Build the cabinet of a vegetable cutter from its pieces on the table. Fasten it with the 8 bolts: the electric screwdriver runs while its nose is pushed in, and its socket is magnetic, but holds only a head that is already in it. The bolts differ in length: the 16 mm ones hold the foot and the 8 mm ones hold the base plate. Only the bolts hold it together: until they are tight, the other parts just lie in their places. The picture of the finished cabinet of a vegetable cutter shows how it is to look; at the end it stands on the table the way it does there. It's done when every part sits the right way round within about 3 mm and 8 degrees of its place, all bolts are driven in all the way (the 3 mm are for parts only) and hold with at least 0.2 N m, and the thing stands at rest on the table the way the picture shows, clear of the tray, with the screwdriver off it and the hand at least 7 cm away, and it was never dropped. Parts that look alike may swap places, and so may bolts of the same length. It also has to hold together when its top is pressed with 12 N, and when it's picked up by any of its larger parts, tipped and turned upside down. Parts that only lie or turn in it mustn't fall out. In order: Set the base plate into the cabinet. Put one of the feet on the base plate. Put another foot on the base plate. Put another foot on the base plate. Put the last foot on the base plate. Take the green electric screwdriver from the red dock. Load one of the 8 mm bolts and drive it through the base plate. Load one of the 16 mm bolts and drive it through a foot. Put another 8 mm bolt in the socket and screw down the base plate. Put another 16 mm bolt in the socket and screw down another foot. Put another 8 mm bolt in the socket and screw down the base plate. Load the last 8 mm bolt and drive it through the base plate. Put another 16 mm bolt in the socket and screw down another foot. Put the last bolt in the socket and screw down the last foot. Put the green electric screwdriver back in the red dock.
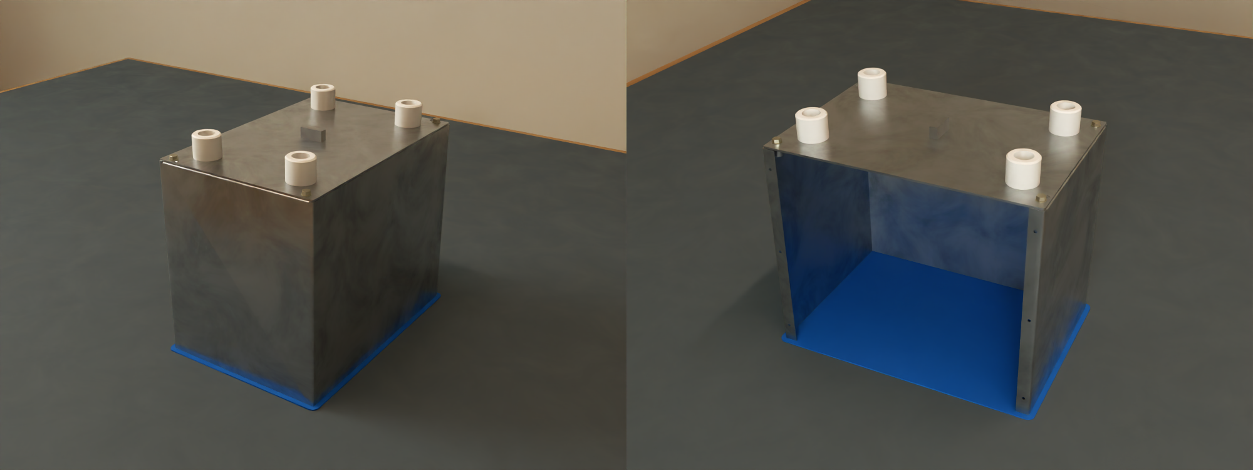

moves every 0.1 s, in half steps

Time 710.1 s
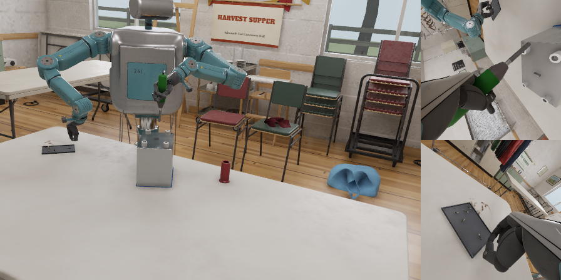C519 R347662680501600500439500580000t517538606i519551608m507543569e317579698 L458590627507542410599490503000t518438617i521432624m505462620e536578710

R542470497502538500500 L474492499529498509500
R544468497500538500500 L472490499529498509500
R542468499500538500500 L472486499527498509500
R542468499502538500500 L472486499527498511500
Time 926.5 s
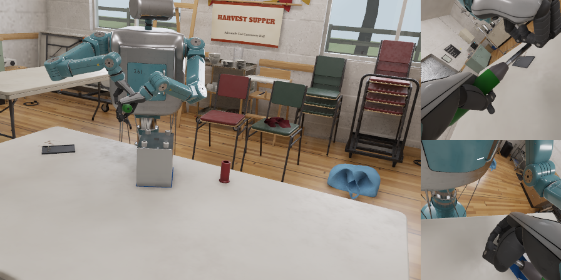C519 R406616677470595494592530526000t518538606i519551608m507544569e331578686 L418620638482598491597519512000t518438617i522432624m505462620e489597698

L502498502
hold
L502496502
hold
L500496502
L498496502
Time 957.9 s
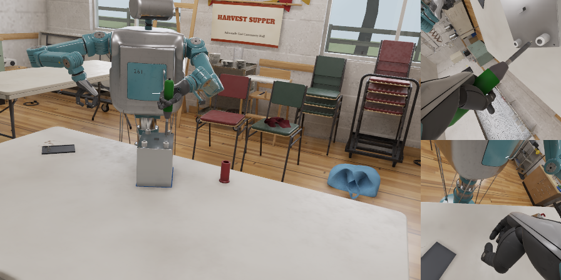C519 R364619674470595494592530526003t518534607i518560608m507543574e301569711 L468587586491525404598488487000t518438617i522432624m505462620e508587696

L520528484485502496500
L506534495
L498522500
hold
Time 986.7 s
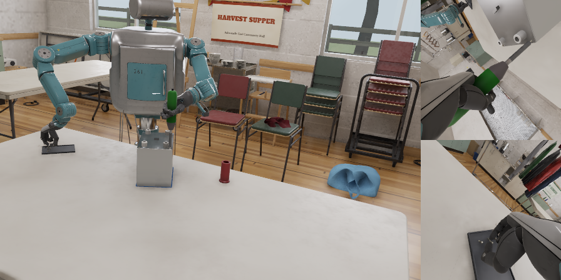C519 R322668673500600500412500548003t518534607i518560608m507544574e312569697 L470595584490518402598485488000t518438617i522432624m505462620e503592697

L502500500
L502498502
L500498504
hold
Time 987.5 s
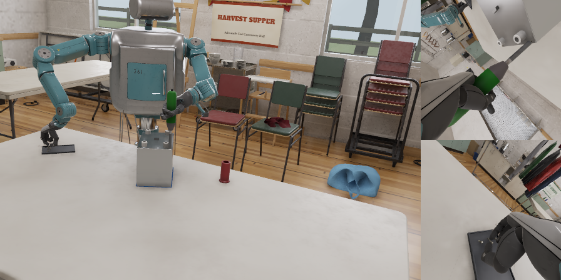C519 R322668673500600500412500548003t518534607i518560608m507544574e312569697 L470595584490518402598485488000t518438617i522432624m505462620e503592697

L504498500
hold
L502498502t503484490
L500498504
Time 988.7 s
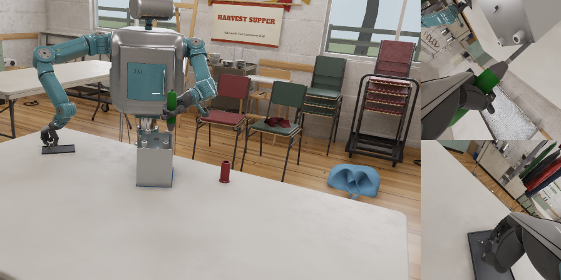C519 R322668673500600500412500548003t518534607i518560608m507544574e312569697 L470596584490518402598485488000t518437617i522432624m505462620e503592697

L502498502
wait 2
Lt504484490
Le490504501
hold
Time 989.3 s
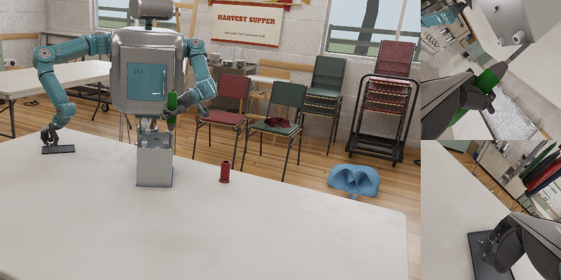C519 R322668673500600500412500548003t518534607i518560608m507544574e312569697 L471596584490518402598485488000t518438617i522432624m505462620e502592697

hold
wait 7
L500502502
L500506502
L500508500
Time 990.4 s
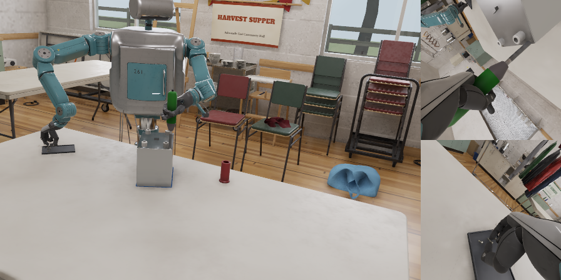C519 R322668673500600500412500548003t518534607i518560608m507544574e312569697 L470596584490517402598485488000t518438617i522432624m505462620e502593697

L500510500
L500510500500500498500
hold
hold
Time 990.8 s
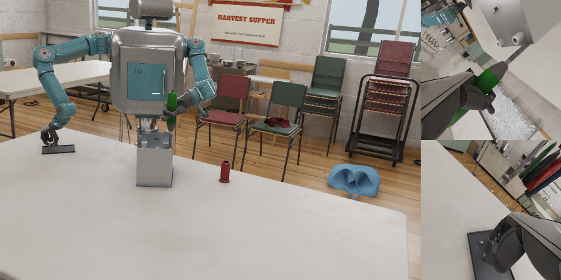C519 R322668673500600500412500548003t518534607i518560608m507544574e312569697 L470596584491518402598485488000t518438617i522432624m505462620e501593697

L500510500
hold
hold
hold
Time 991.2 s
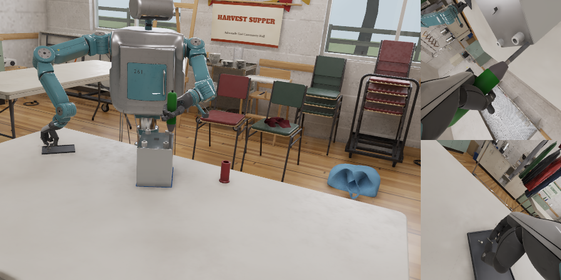C519 R322668673500600500412500548003t518534607i518560608m507544574e312569697 L470597584491518402598485488000t518438617i522432624m505462620e501593697

hold
L502510500
hold
hold
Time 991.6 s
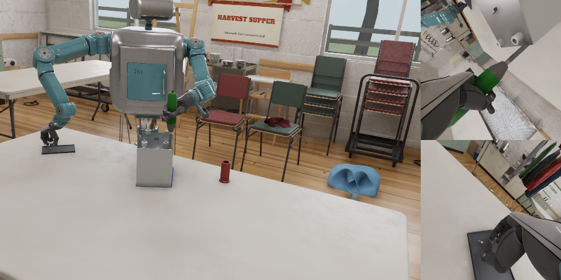C519 R322668673500600500412500548003t518534607i518560608m507544574e312569697 L470597584491518402598485488000t518438617i522432624m505462620e501593697

hold
hold
L500510502
hold
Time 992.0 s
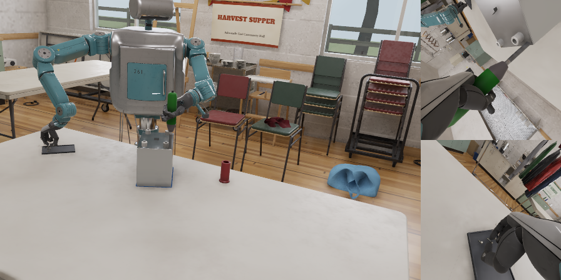C519 R322668673500600500412500548003t518534607i518560608m507544574e312569697 L470597584491518402598485488000t518438617i522432624m505462620e501593697

hold
hold
hold
L500510500
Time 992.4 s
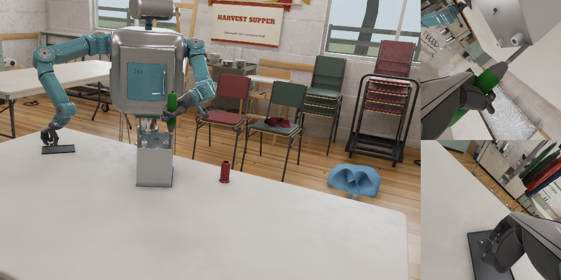C519 R322668673500600500412500548003t518534607i518560608m507544574e312569697 L470597584491518402598485488000t518438617i522432624m505462620e501593697

hold
hold
hold
L500510500
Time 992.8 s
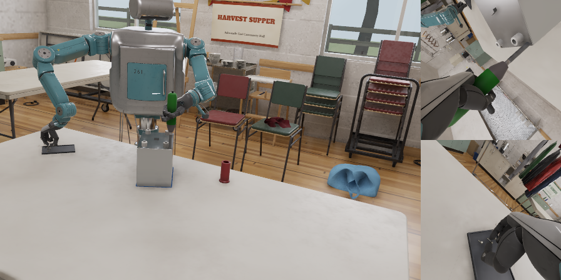C519 R322668673500600500412500548003t518534607i518560608m507544574e312569697 L470597584491518402598485488000t518438617i522432624m505462620e501593697

hold
hold
hold
hold
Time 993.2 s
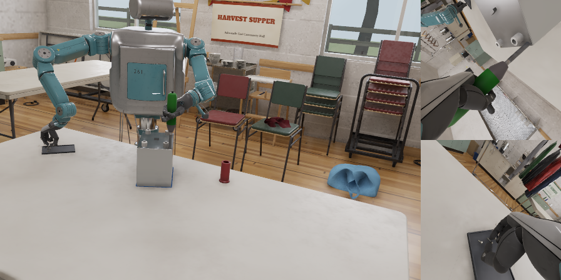C519 R322668673500600500412500548003t518534607i518560608m507544574e312569697 L470597584491518402598485489000t518438617i522432624m505462620e501593697

hold
hold
hold
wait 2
L500506500
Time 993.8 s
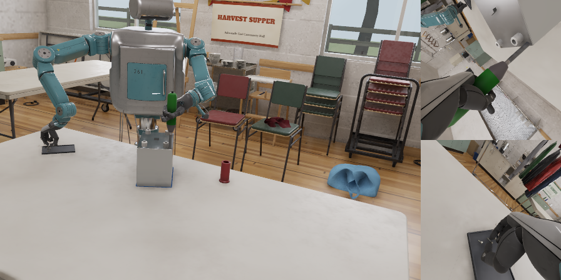C519 R322668673500600500412500548003t518534607i518560608m507544574e312569697 L470597584491518402598485488000t518438617i522432624m505462620e501593697

L500490500
L500474500e512490501
L502462500
L500454502
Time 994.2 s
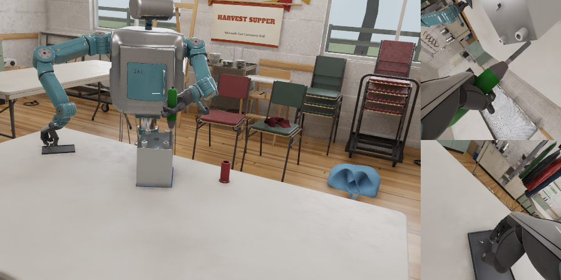C519 R322668673500600500412500548003t518534607i518560608m507544574e312569697 L471593584491517402598484488000t518438617i522432624m505462620e503591697

L500474502
L500488500
hold
hold
hold
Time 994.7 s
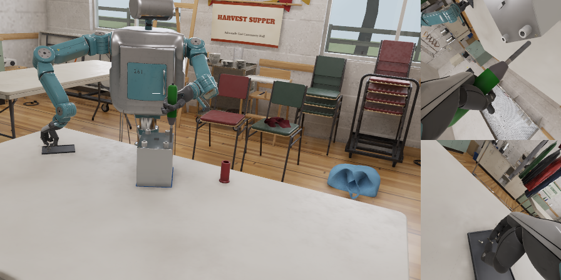C519 R322668673500600500412500548003t518534607i518560608m507544574e312569697 L471590584491517402598484488000t518438617i522432624m505462620e503590696

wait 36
Lt505483489
hold
hold
hold
hold
Lt504484490
hold
hold
hold
hold
hold
hold
hold
R500502500
R493510495500504500500
R487520487500510500500
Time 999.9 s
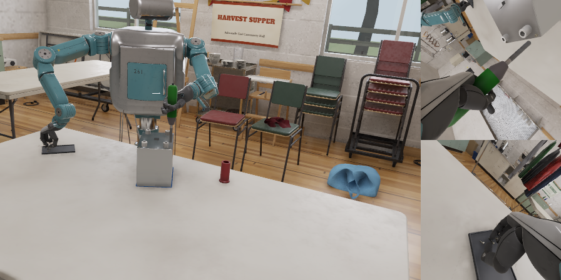C519 R321670672500600500414500550003t518534607i518560608m507544574e313570697 L471590584491517402598484488000t518438617i522432624m505462620e503590696

R487524487500510500500
R493522493
R500514498
hold
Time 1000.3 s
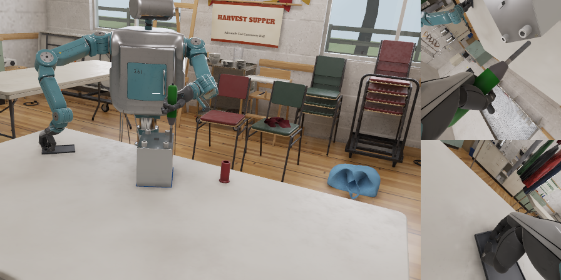C519 R320674671500600500415500553003t518534607i518560608m507544574e315573696 L471590584491517402598484488000t518438617i522432624m505462620e503590696

R498500500
hold
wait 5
R500504500
R500510500
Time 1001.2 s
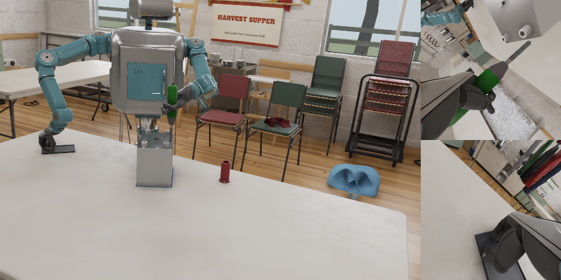C519 R320674670500600500415500553003t518534607i518560608m507544574e315573696 L470590584491517402598484488000t518438617i522432624m505462620e503590696

R500512502
R500510502
R500500500
hold
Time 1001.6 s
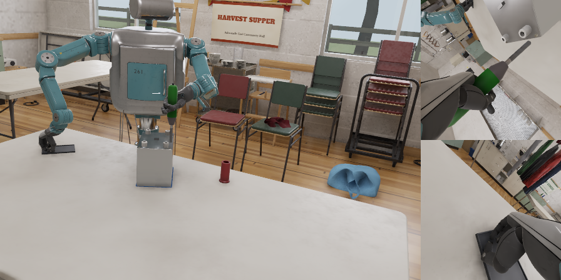C519 R320675670500600500415500553003t518534606i518560608m507544574e316574696 L471590584491517402598484488000t518438617i522432624m505462620e503590696

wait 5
Ri500500501
Rt500505500i501495501
Ri501495500
Ri501495500
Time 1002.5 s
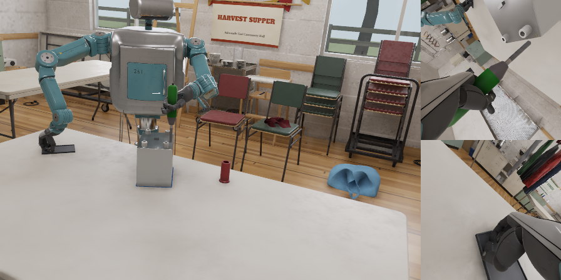C519 R320675671500600500415500553000t518536607i519558608m507544574e315573696 L471590584491517402598484488000t518438617i522432624m505462620e503590696

Ri500495500
Ri500495500
Rt499502500
Rt499504500
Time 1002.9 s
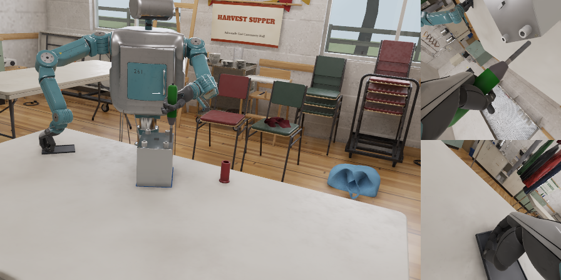C519 R320675670500600500415500553000t518539607i519552608m507544574e315573696 L471590584491517402598484488000t518438617i522432624m505462620e503590696

Rt500501499i500498499m499500499
Rm500500497
hold
Rm500500497
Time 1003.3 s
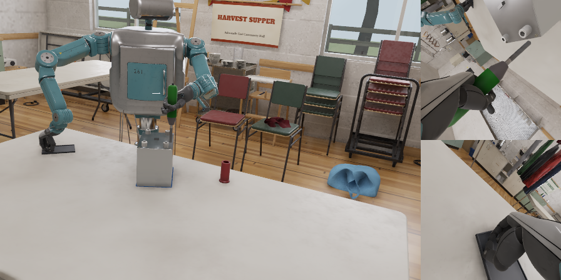C519 R320675670500600500415500553000t518539606i519552608m506544572e315573696 L471590584491517402598484488000t518438617i522432624m505462620e503590696

Rm500500497
Rm500500497
hold
hold
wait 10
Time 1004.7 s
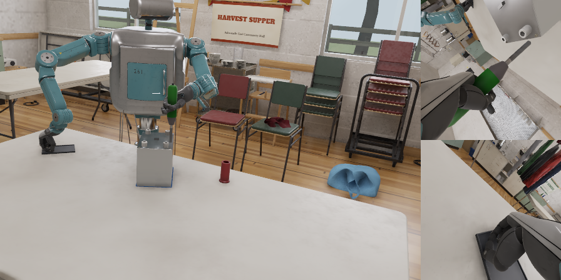C519 R320675670500600500415500553000t518539606i519552608m507544569e315573696 L471590584491517402598484488000t518438617i522432624m505462620e503590696

Re481534532
hold
hold
hold
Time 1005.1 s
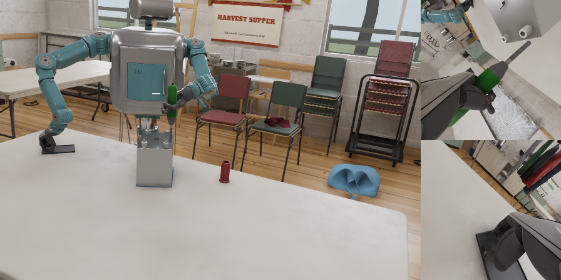C519 R320675670500600500415500553000t518539606i519552608m507544568e313578700 L470590584491517402598484488000t518438617i522432624m505462620e503591696

hold
hold
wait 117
R500500502
R502484502500502500500 L493502509508498501500
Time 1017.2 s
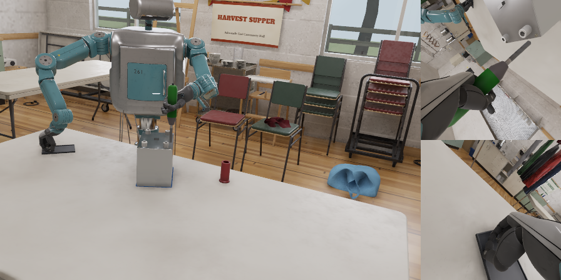C519 R320675670500600500415500553000t518539606i519552608m507544568e313578700 L471590584491517402598484488000t518438617i522432624m505462620e503591696

R506462501500506500500 L482508516517498504500
R522452502500518500500t501502499i501498498 L474510523521498506500
R539456504500530500500 L471512527525498505500
R549462503502536500500 L469514528527496505500
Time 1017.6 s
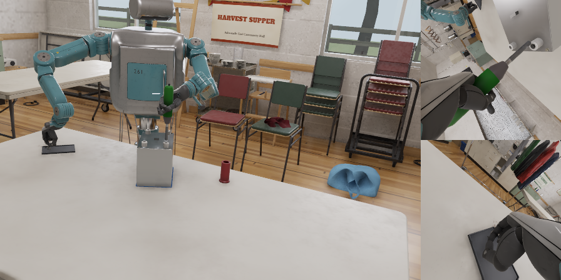C519 R324666671500600500423500563000t518539606i520552608m507544568e312574700 L466593588492530405599489488000t518438617i522432624m505462620e504592697

R551468504502536500500 L469514528527496505500
R551470504502538500500 L469514528527496507500
R551470504502538500500 L469516530527496507500
R549470503500538500500 L471516527525498505500
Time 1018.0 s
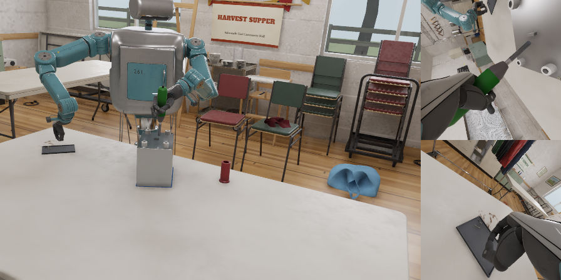C519 R335659672500600501443499582000t518539606i520552608m507544568e314574697 L459597595493547412599495489000t518438617i522432624m505462620e503593698

R549470505500538498500 L471514527525498505500
R551470504502536498500 L469512528527496507500e504490496
R551470504502536500500 L469514528527496507500
R549470503502538500500 L473514525527496505500
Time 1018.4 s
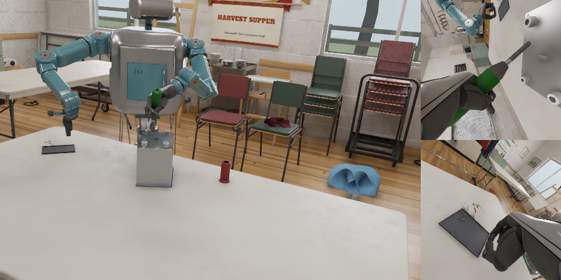C519 R346653673500600501467499595000t518539606i520552608m507544568e316574695 L453601601493562422600501492000t518438617i522432624m505462620e502593697

R549470503502538500500 L469514526527498505500e495492494
R549470503500538500500 L469512526527498507500e503486494
R551470502500538498500 L471514527527496507500
R551470502502538498500 L473514527527496505500
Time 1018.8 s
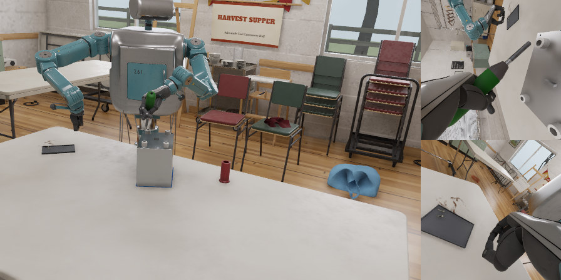C519 R357646673501600501495499600000t518539606i520552608m507544568e317573694 L447605607492575434600506495000t518438617i522432624m505462620e501591696

R551470504502536500500 L469516528527498505500
R551470504500536500500 L471516525527498507500
R551470502500538498500 L469514526525496507500
R549470503502538498500 L471514527525496505500
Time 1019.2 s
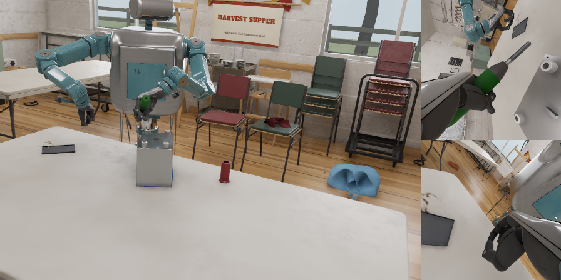C519 R368640674501600501523498597000t518539606i520552608m507544568e317572694 L440610613490585449599511499000t518438617i522432624m505462620e498591695

R549470505502538500500e498488498 L471516527527496505500
R549470505500538500500 L471516525527496507500
R549470505500538498500 L469516526525496507500
R549470505502536498500 L469516526525498505500
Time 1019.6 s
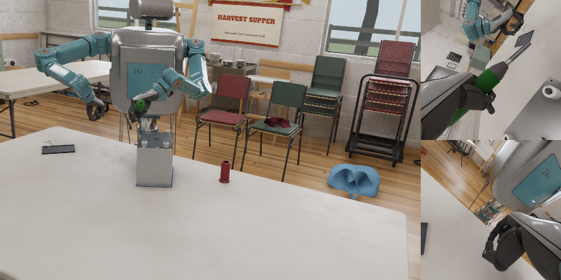C519 R378633675502600501549498587000t518539606i520552608m507544568e316570694 L434614619487593465599515504000t518438617i522432624m505462620e493592695

R549468505502536498500 L471516525525498505500
R549468505500538500500 L471516525527496505500
R549470505500538500500 L471518527527496505500
R549470505502538498500 L471514531521498506500
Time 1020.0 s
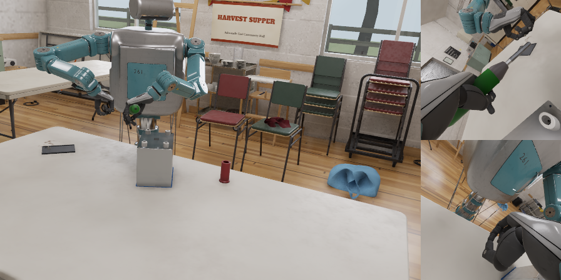C519 R388627675502600501568498573000t518539606i520552608m507544568e316568694 L428618624485597481598517509000t518438617i522432624m505462620e489592694

R551468506502538498500 L476512535515498504500
R551468504500538500500 L480508536508498503500
R551468504500536500500 L486506534504500502500
R547472505500534498500i500498499 L489506531
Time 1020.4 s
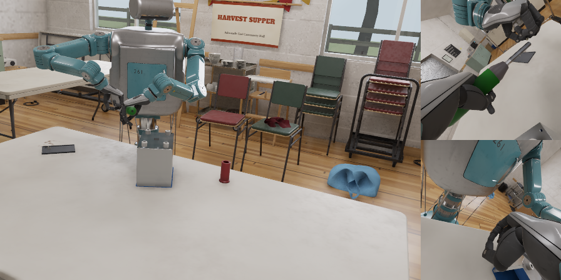C519 R400620676502600501588497548000t519539606i520552608m507544568e316566693 L423621633483598489598518511000t518438617i522432624m505462620e488596697

R541474504502532498500 L491504529
R527484503502520498500 L494502519
R510494501
hold
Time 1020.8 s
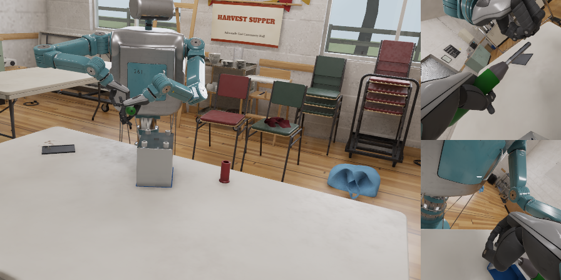C519 R406616677504600502594496534000t519539606i519552608m507544568e317565692 L422622637483598490598518511000t518438617i522432624m505462620e489599699

L500496500
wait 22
Lm500504498
hold
hold
hold
hold
hold
hold
hold
hold
hold
hold
hold
hold
hold
Lm501505497
hold
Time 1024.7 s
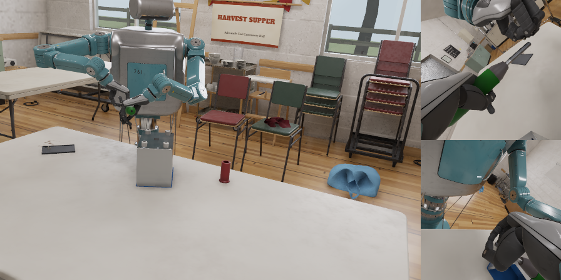C519 R406616677504600502594496535000t519539606i519552608m507544568e317565692 L422622637483598490598518511000t518438617i522432624m505462620e489599699

hold
Lm500504498
hold
hold
Rt500502500
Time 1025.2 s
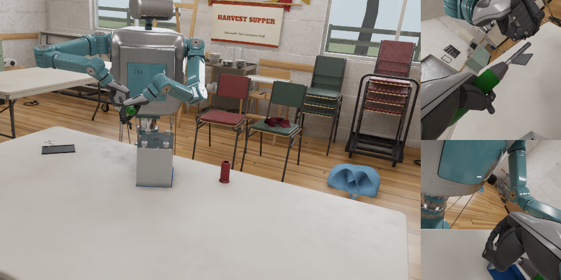C519 R406616677504600502594496535000t519539606i519552608m507544568e317565692 L422622637483598490598518511000t518438617i522432624m505462620e489599699

Lm501505497
hold
hold
Ri500497498 Lm500504497
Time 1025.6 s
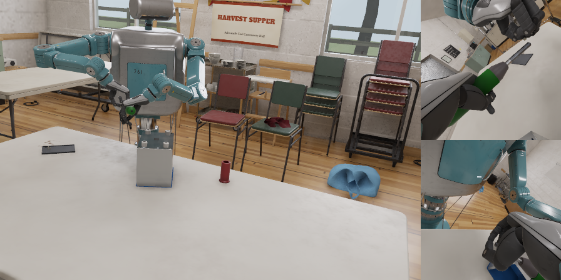C519 R406616677504600502594496535000t519539607i519552608m507544568e317565692 L422622637483598490598518511000t518438617i522432624m505462620e489599699

Lm500504498
hold
hold
Lm501505497
hold
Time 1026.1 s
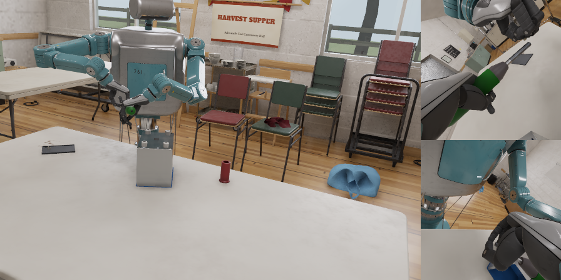C519 R406616677504600502594496535000t518539607i519552608m507544568e317565692 L422622637483598490598518511000t518438617i522432624m505462620e489599699

hold
hold
Lm500504498
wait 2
Lm501505496
hold
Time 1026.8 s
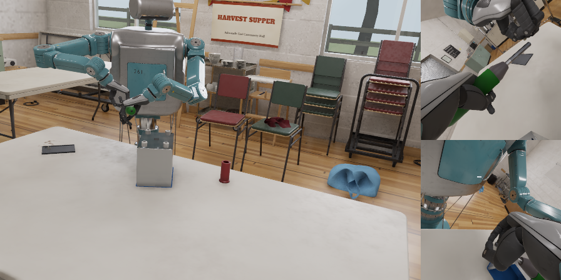C519 R406616677504600502594496535000t518539607i519552608m507544568e317565692 L422622637483598490598518511000t518438617i522432624m505462620e489599699

hold
Lm500503499
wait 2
Lm500505497
hold
Rt500502498
hold
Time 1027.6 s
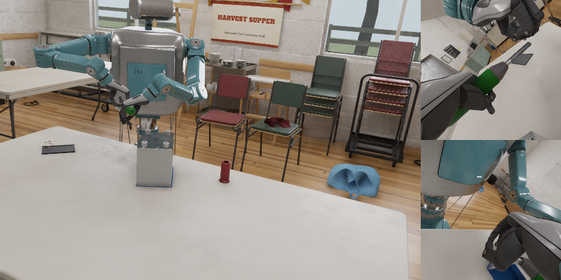C519 R406616677504600502594496535000t518539607i519552608m507544568e317565692 L422622637483598490598518511000t518438617i522432624m505462620e489599699

hold
Rt500502499
hold
Ri501498499
